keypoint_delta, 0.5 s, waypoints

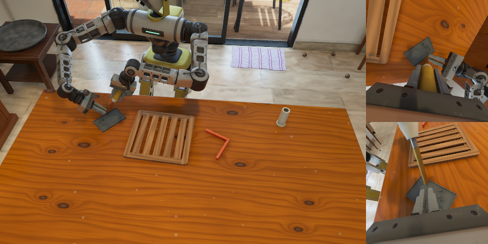R -408 1101 993, 76 65 -5, -7 0 -100, 7. L -321 987 984, -50 87 2, -87 -50 -3, 31. Base. Camera 1171, 0 77 64, 100 0 0

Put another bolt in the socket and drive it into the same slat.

R530475497407567509392572503 L523478382569541497560509496 B500500500
